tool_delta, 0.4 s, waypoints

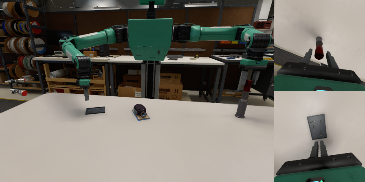R -295 320 798, 0 100 -1, 24 -1 -97, 8. L 591 207 741, 0 100 0, -100 0 -10, 50. Base. Camera 1170, 0 33 95, 100 0 0

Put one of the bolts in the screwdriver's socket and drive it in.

R500500500500500500501 L498499550 B500500500
